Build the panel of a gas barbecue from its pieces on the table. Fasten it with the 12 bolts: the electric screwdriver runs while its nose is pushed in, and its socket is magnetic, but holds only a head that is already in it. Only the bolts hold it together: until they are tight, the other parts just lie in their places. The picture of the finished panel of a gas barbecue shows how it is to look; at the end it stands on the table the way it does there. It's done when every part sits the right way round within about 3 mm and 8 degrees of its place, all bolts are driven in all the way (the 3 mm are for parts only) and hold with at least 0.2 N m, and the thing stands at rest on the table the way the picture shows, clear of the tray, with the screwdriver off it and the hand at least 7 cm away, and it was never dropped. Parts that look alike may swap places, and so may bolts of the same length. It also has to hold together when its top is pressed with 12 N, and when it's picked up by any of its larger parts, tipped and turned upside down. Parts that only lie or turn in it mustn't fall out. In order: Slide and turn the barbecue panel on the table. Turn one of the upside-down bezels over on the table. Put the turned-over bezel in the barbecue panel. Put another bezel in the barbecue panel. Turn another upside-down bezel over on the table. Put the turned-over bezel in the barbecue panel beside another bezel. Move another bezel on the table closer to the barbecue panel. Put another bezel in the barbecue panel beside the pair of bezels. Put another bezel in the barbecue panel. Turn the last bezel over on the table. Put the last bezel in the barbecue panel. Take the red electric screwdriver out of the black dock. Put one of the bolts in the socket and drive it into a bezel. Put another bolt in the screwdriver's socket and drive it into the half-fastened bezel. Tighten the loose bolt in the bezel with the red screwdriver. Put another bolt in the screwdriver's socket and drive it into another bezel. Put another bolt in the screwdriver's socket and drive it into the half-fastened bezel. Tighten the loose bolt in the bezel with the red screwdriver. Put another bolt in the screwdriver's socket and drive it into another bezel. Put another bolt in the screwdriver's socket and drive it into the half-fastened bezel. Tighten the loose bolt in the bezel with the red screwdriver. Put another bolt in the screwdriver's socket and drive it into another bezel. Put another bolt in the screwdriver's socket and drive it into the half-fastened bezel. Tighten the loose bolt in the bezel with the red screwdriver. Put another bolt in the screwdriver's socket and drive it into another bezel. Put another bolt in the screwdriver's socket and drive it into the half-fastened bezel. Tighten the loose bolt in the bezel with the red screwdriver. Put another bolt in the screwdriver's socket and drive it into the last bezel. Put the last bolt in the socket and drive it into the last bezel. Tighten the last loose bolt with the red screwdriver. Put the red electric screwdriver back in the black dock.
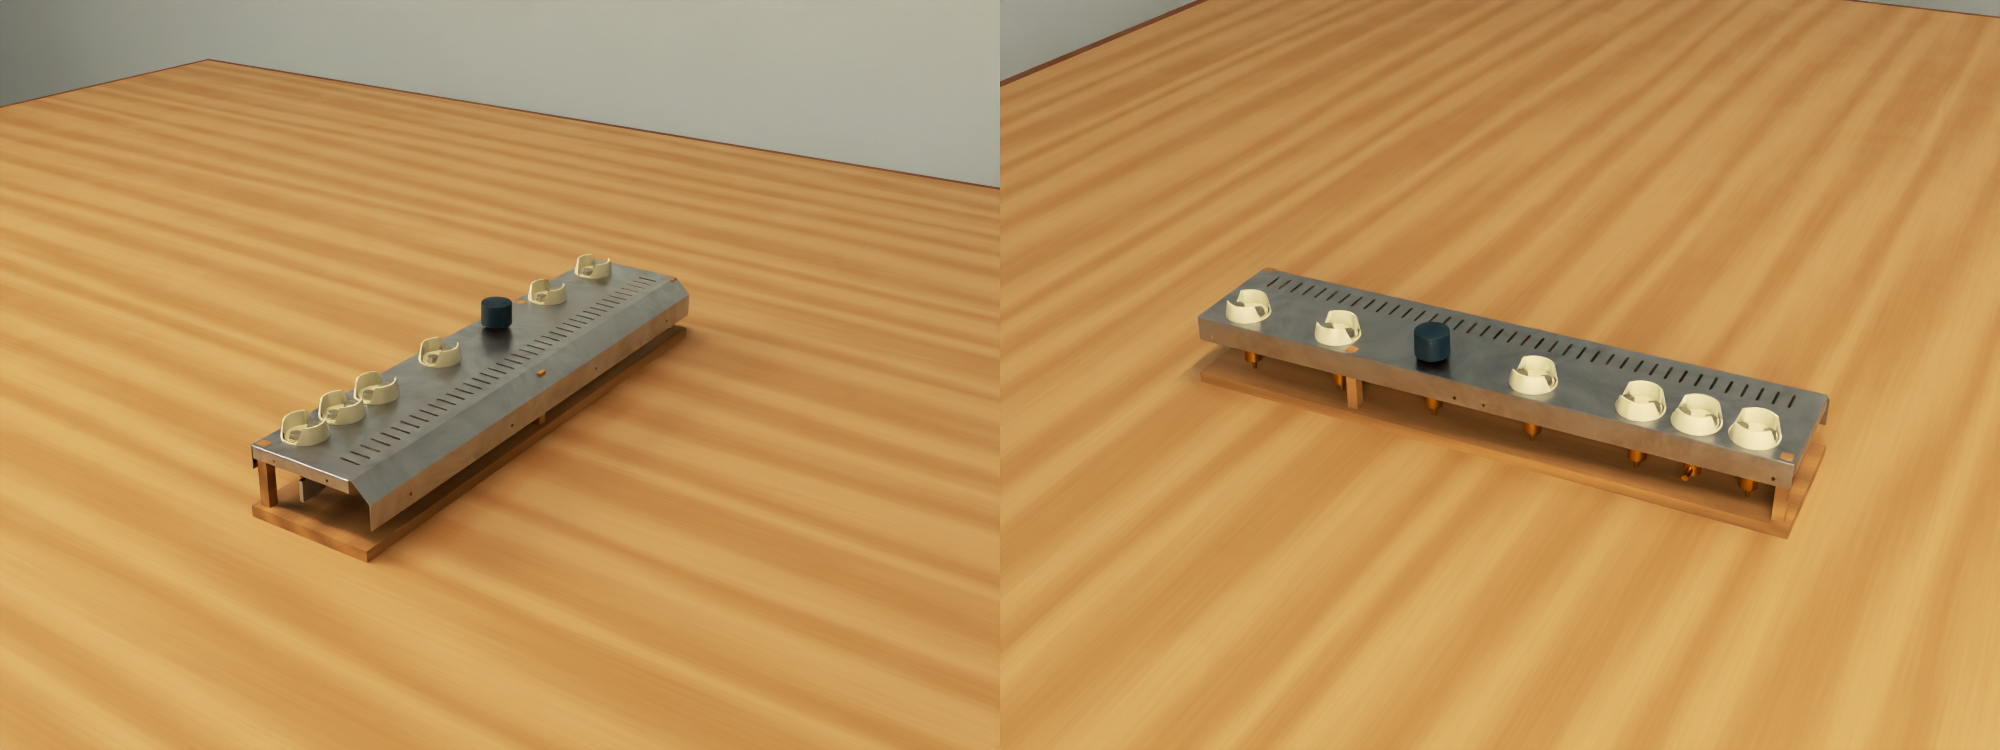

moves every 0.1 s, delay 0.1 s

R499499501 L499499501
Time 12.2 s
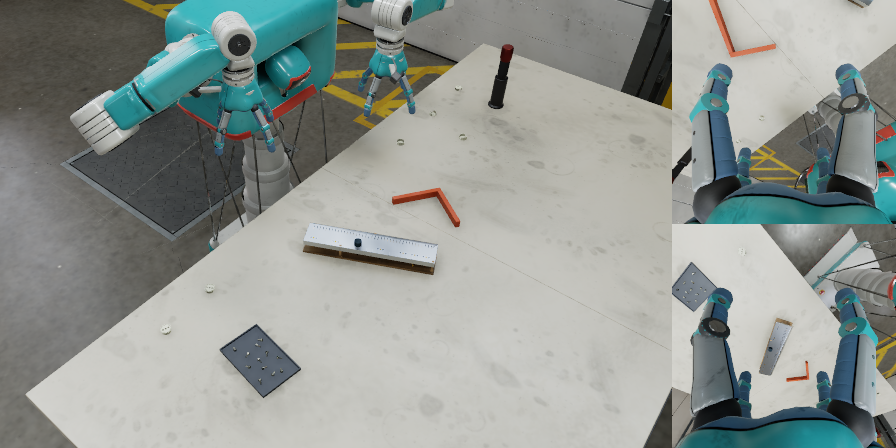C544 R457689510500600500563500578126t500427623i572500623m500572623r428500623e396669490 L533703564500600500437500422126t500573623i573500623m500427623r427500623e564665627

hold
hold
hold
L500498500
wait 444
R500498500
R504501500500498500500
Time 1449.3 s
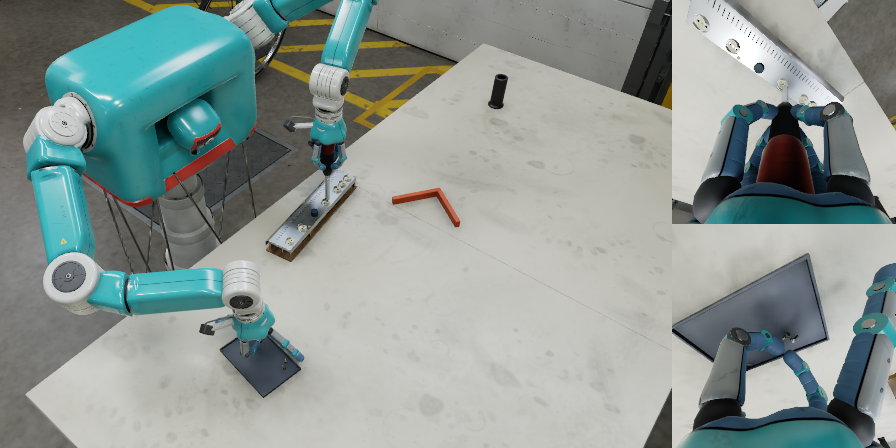C544 R465767437506599512544486589004t500491611i597500608m500509611r404500608e389714430 L499732540498600498422499562022t500519621i518500622m500483621r482500621e517636597

Lt501479487i468502477m504528481r531502477
L499498501t501479487i468502477m504528481r531502477
L499499500t501479487i468502477m504528481r531502477
L499500500t501479487i468502477m504528481r531502477
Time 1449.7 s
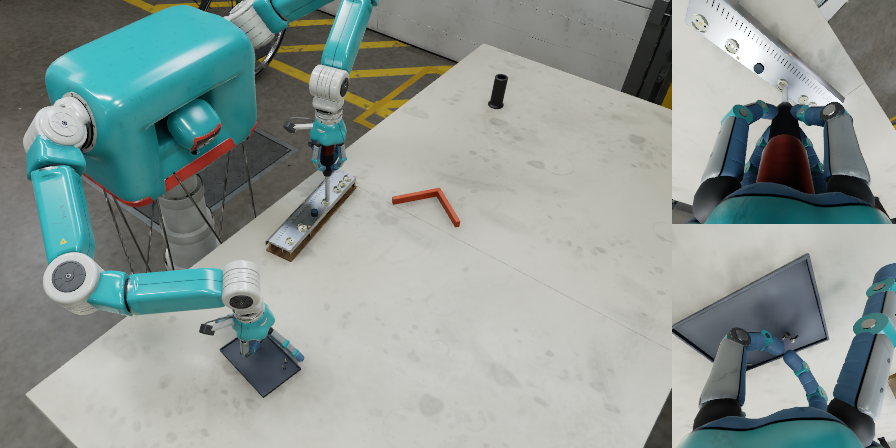C544 R465767437506599512544486589004t500491611i597500608m500509611r404500608e389714430 L499732540498600498422499562022t500519621i518500622m500483621r482500621e517636597

Lt501479487i468502477m504528481r531502477e498499499
L500499501t501479487i468502477m504528481r531502477
Lt501479487i468502477m504528481r531502477
Lt501479487i468502477m504528481r531502477
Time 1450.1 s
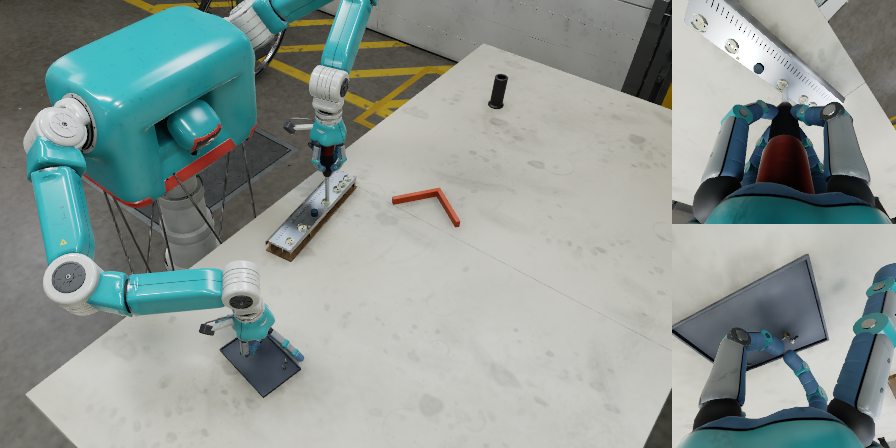C544 R465767437506599512544486589004t500491611i597500608m500509611r404500608e389714430 L499733540498600498422499562022t500519621i518500622m500483621r482500621e517636597

Lt501479487i468502477m504528481r531502477
Lt501479487i468502477m504528481r531502477
Lt501479487i468502477m504528481r531502477
Lt501479487i468502477m504528481r531502477
Lt501479487i468502477m504528481r531502477
Lt501479487i468502477m504528481r531502477
Lt501479487i468502477m504528481r531502477
Lt501479487i468502477m504528481r531502477
Lt501479487i468502477m504528481r531502477
Lt501479487i468502477m504528481r531502477
Lt501479487i468502477m504528481r531502477
Lt501479487i468502477m504528481r531502477
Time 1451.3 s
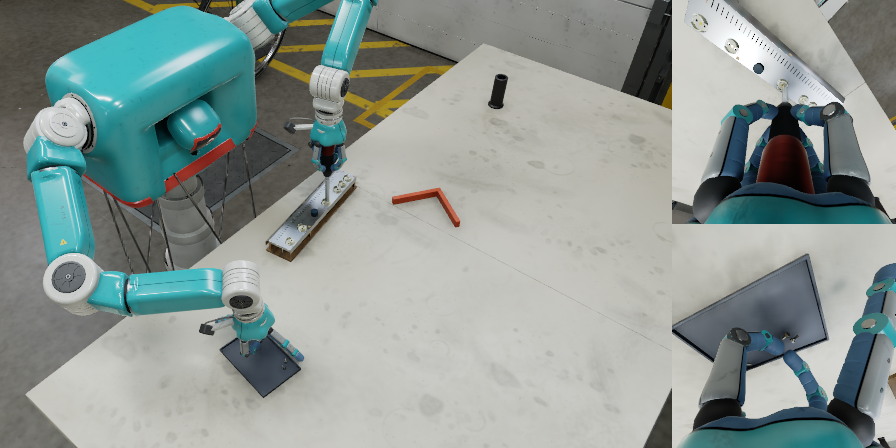C544 R465767437506599512544486589004t500491611i597500608m500509611r404500608e389714430 L499733540498600498422499562022t500519621i518500622m500483621r482500621e517636597

Lt501479487i468502477m504528481r531502477
Lt501479487i468502477m504528481r531502477
Lt501479487i468502477m504528481r531502477
Lt501479487i468502477m504528481r531502477
Lt501479487i468502477m504528481r531502477
Lt501479487i468502477m504528481r531502477
Lt501479487i468502477m504528481r531502477
Lt501479487i468502477m504528481r531502477
Lt501479487i468502477m504528481r531502477
Lt501479487i468502477m504528481r531502477
Lt501479487i468502477m504528481r531502477
Lt501479487i468502477m504528481r531502477
Lt501479487i468502477m504528481r531502477
Lt501479487i468502477m504528481r531502477
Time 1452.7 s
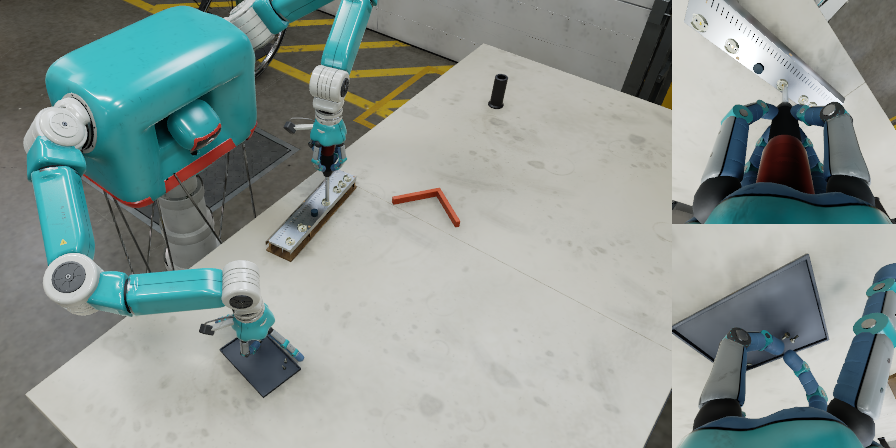C544 R465767437506599512544486589004t500491611i597500608m500509611r404500608e389714430 L499733540498600498422499562022t500519621i518500622m500483621r482500621e517636597

Lt501479487i468502477m504528481r531502477
Lt501479487i468502477m504528481r531502477
Lt501479487i468502477m504528481r531502477
Lt501479487i468502477m504528481r531502477
Lt501479487i468502477m504528481r531502477
Lt501479487i468502477m504528481r531502477
Lt501479487i468502477m504528481r531502477
Lt501479487i468502477m504528481r531502477
Lt501479487i468502477m504528481r531502477
Lt501479487i468502477m504528481r531502477
Lt501479487i468502477m504528481r531502477
Lt501479487i468502477m504528481r531502477
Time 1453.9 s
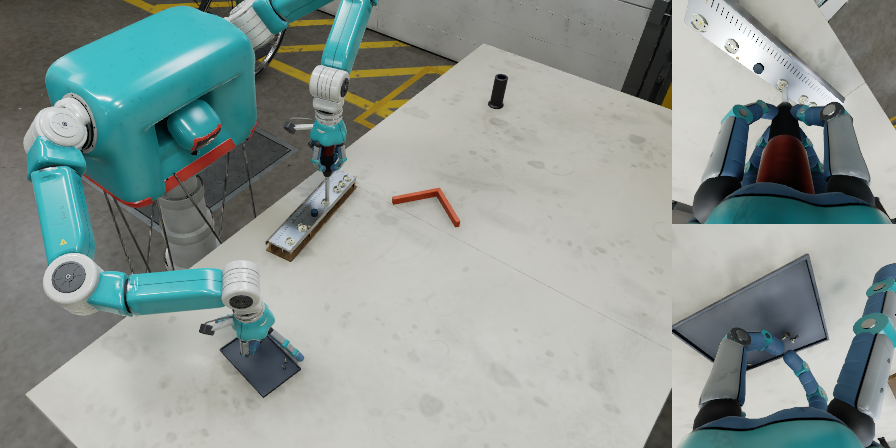C544 R465767437506599512544486589004t500491611i597500608m500509611r404500608e389714430 L499733540498600498422499562022t500519621i518500622m500483621r482500621e517636597

Lt501479487i468502477m504528481r531502477
Lt501479487i468502477m504528481r531502477
Lt501479487i468502477m504528481r531502477
Lt501479487i468502477m504528481r531502477
L499500501t501479487i468502477m504528481r531502477
L499501501t501479487i468502477m504528481r531502477
L500502501t501479487i468502476m504528480r531502477
L499503501t501479487i468502476m504528480r531502477
Lt501479487i468502477m504528481r531502478
L499502501t501479487i468502477m504528481r531502477
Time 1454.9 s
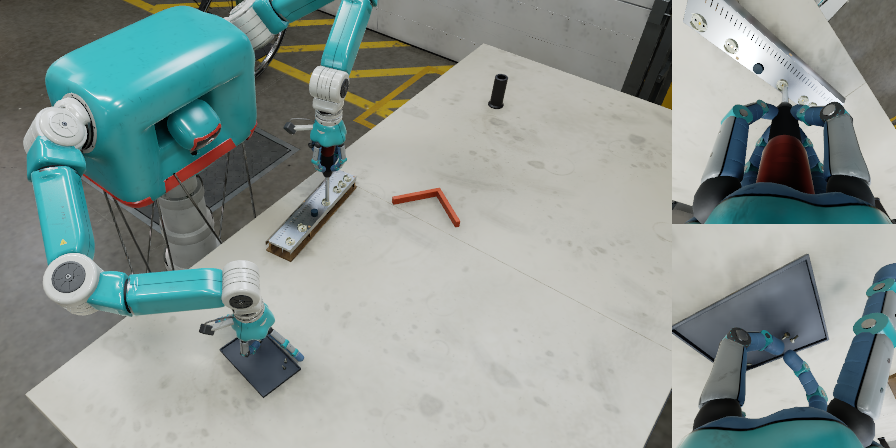C544 R465767437506599512544486589004t500491611i597500608m500509611r404500608e389714430 L499733540498600498422500562022t500519621i518500622m500483621r482500621e517637596

Lt501479487i468502477m504528481r531502477
Lt501479487i468502477m504528481r531502477
Lt501479487i468502477m504528481r531502477
L500502501t501479487i468502477m504528481r531502477
